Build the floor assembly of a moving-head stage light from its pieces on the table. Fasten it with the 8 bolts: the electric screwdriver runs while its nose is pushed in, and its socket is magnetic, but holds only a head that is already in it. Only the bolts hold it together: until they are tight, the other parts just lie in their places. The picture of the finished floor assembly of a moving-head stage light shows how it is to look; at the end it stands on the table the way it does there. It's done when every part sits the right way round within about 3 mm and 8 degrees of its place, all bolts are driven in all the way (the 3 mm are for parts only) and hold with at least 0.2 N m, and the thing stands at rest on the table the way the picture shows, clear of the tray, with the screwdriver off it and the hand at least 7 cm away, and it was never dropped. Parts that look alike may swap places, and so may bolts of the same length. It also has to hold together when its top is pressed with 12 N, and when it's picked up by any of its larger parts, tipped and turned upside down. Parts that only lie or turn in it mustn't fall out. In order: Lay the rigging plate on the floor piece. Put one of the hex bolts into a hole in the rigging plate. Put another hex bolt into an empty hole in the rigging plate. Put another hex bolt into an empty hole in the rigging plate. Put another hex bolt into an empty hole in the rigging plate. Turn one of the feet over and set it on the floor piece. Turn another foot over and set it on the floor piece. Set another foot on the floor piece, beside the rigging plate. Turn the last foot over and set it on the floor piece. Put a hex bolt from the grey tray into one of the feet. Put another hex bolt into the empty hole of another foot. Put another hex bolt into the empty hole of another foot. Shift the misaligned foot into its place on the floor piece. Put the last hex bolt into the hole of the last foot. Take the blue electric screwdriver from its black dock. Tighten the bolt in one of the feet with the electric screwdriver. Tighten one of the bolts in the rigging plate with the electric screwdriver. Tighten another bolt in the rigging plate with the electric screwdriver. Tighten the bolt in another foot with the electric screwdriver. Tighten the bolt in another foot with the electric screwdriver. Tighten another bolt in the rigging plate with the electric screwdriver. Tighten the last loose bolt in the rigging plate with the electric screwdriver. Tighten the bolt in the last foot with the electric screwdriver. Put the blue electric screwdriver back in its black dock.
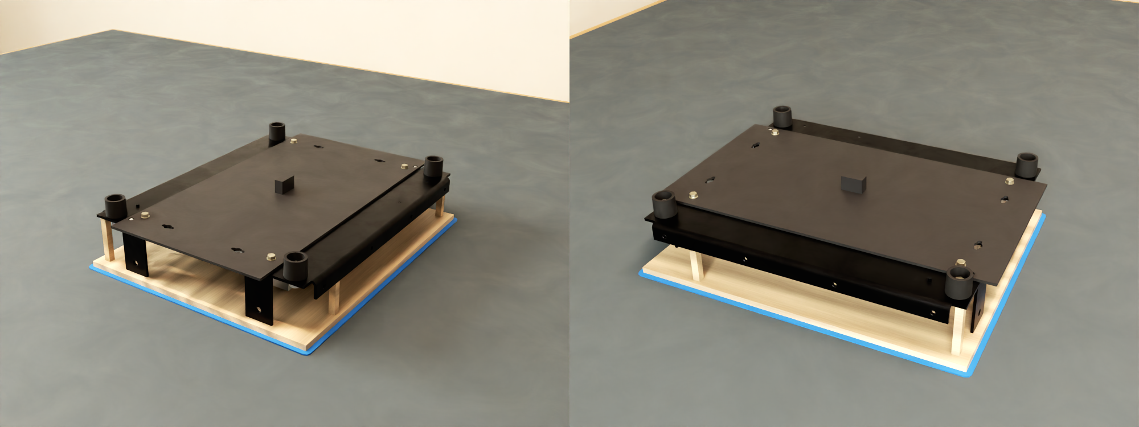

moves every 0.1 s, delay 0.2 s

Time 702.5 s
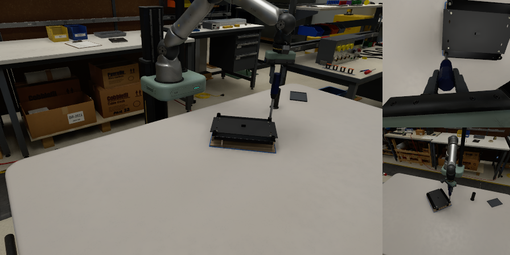C527 R588587519499600500400499504029e525502578

R500500500
R500502500
R500503500
R500502500
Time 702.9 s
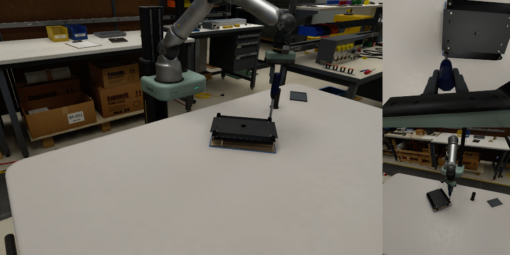C527 R588587519499600500400499504029e525502578

R501503500
hold
R500501500
R500499500
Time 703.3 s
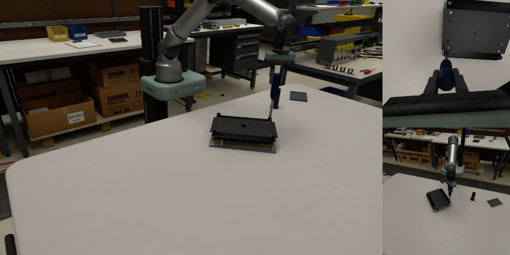C527 R588588519499600500400499504029e525502578

R500499500
R500498500
hold
R500498500
R500499501
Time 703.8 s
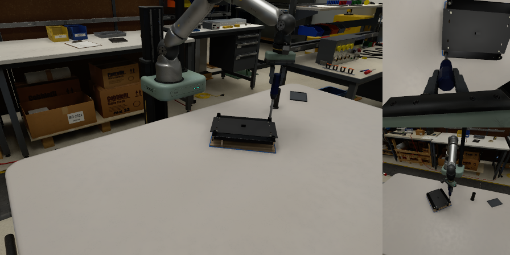C527 R588588519499600500400499504029e525502578

hold
R499500500
hold
hold
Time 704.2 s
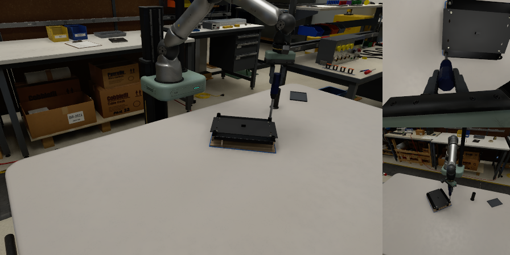C527 R588588520499600500400499504029e525502578

R500500500
hold
R500500500
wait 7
R500501500
R500502500
R500504500
hold
hold
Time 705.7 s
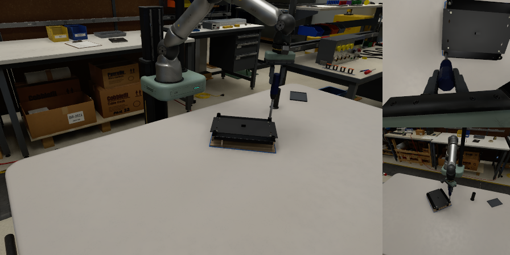C527 R588588519499600500400499504029e525502578

R500504500
hold
R500504500
R500505500
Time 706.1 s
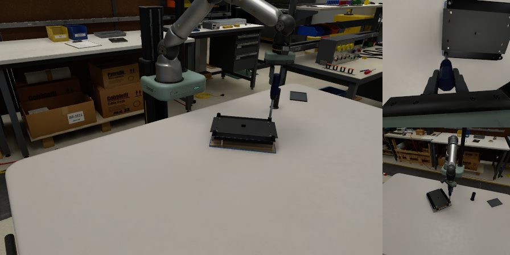C527 R588588519499600500400499504029e525502578

hold
hold
hold
hold
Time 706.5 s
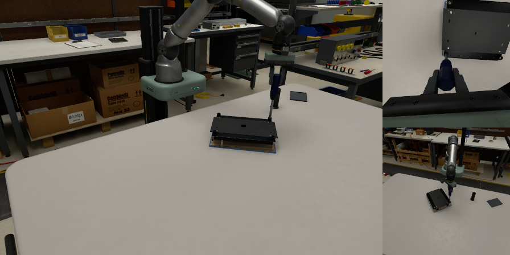C527 R588589519499600500400499504029e525502578

R500505500
hold
hold
hold
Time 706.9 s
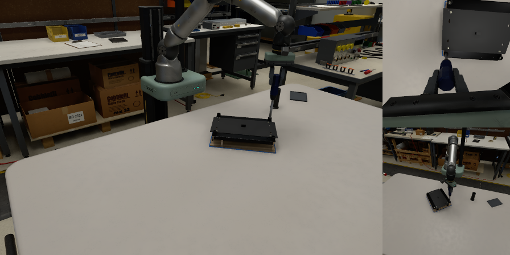C527 R588589519499600500400499504029e525502578

hold
R500505500
hold
hold
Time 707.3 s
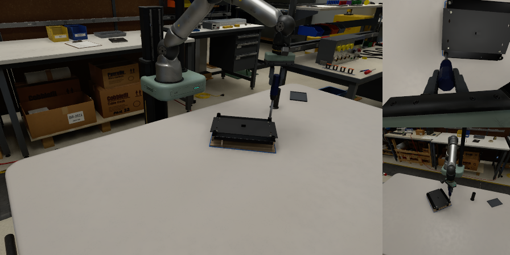C527 R588589519499600500400499504029e525502578

hold
hold
hold
hold
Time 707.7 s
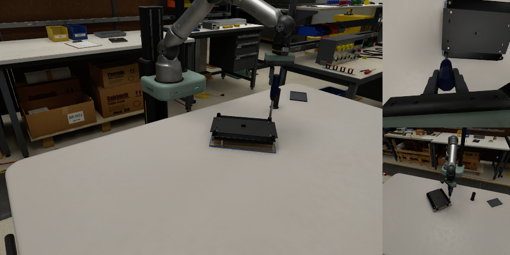C527 R588589519499600500400499504029e525502578

hold
hold
hold
hold
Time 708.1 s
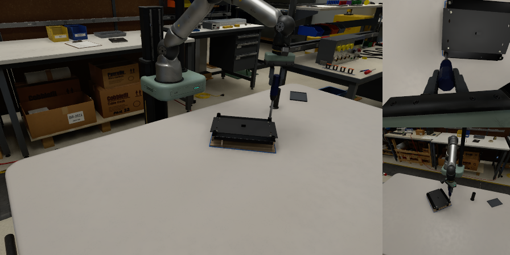C527 R588589519499600500400499504029e525502578

R500505500
hold
R500504500
hold
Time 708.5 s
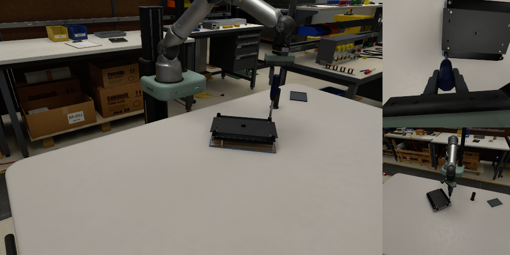C527 R588589519499600500400499504029e525502578

hold
hold
R500505500
hold
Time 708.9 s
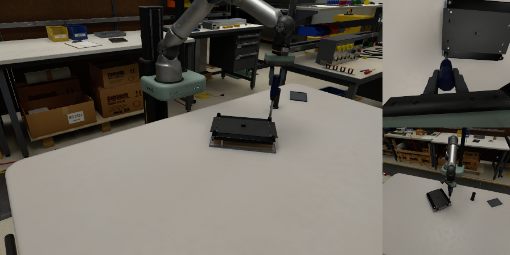C527 R588589519499600500400499504029e525502578

hold
hold
hold
hold
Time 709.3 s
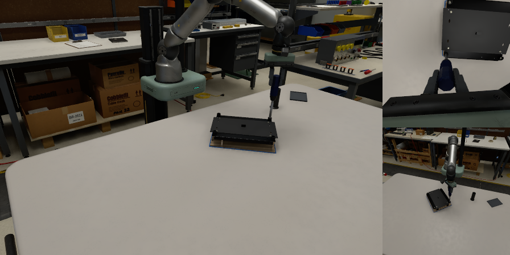C527 R588590519499600500400499504029e525502578

R500505500
hold
hold
hold
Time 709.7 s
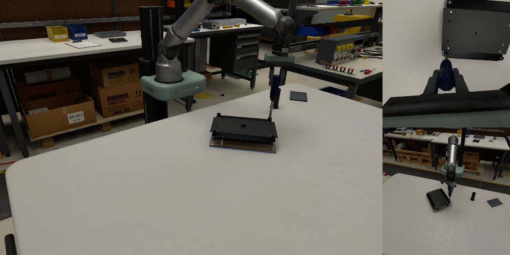C527 R588590519499600500400499504029e525502578

hold
hold
hold
hold
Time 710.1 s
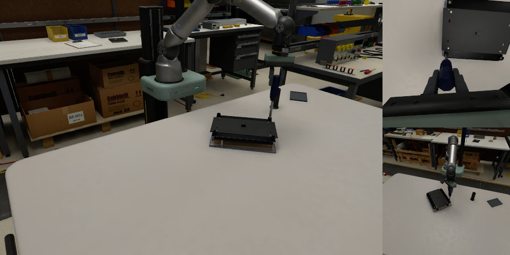C527 R588590519499600500400499504029e525502578

hold
hold
hold
hold
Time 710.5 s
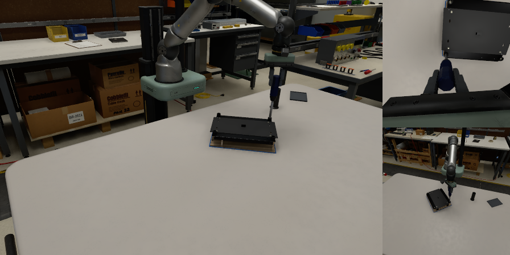C527 R588590519499600500400499504029e525502578

hold
hold
hold
hold
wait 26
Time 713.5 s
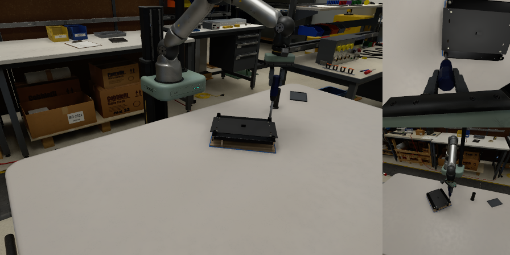C527 R588590519499600500400499504029e525502578

hold
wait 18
R500502500
R500498500
R500496500
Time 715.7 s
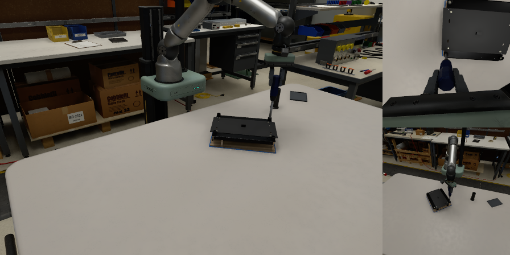C527 R588590519499600500400499504029e525502578

hold
hold
hold
hold
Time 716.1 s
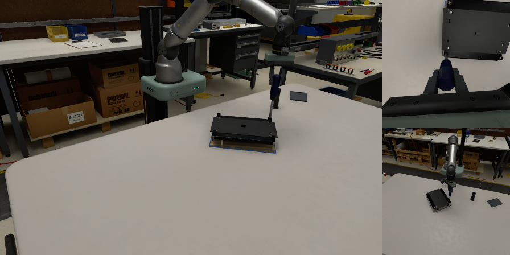C527 R588589519499600500400499504029e525502578

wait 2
R500499500
R500502500
R500505500
R500507500
hold
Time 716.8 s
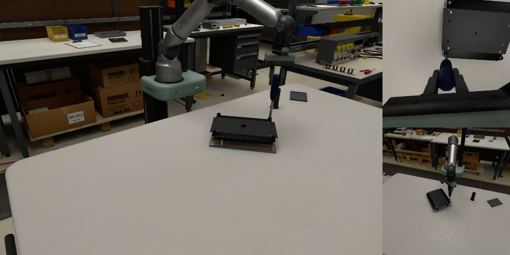C527 R588589519499600500400499504029e525502578

hold
hold
R500505500
hold
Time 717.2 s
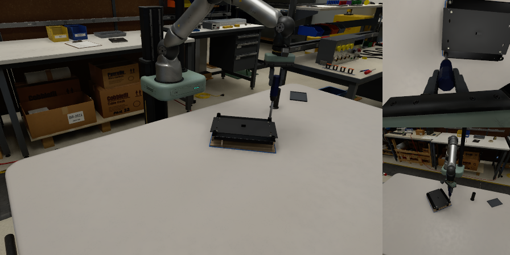C527 R588590519499600500400499504029e525502578

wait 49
R500503500
R500497500
R500489503
R503485511500497500500
R508482522500493500500
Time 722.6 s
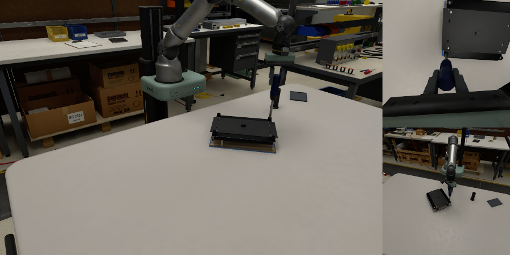C527 R588589519499600500400499504029e525502578

R512486533500489500500
R514489541500486500500
R514490545500486500500
R515490547500486500500
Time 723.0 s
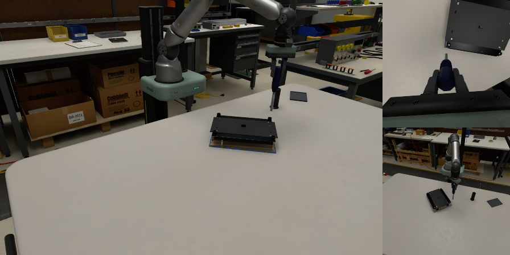C527 R593582533499600499401499489029e523497584

R516489547500485500500
R515490546500485500500
R515490544501485500500e501496517
R514489544501486500500
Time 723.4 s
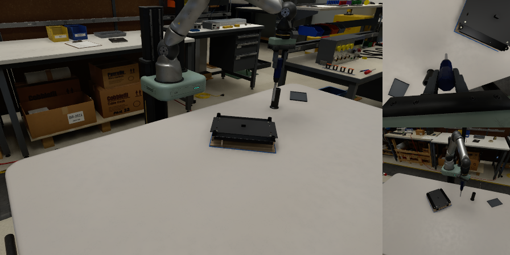C527 R600578553499600499406499467029e521494592

R515489545500486500500
R514489545500485500500
R513489544500485500500
R512490540500487500500
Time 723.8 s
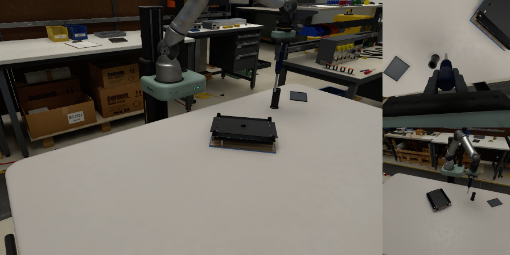C527 R606573573499600499416499446029e522493599

R509493532500490499500
R506496523501493500500
R503497512501496500500
hold
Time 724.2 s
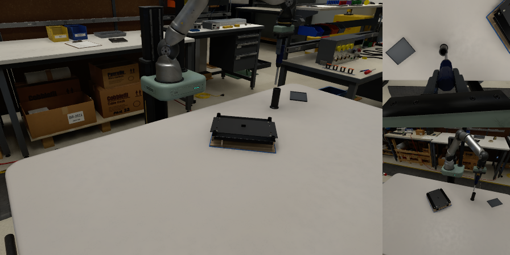C527 R610570587500600499425499434029e523493602

hold
hold
hold
hold
hold
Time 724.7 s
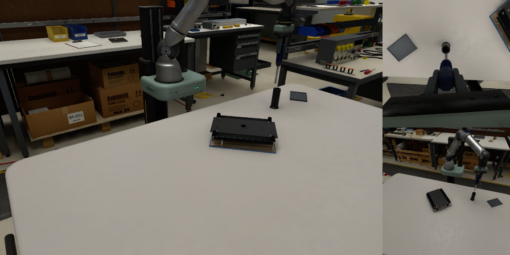C527 R611570588500600500426500432029e523493603

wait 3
R502504498
R506510495
R506516494
R504521495
R502524498
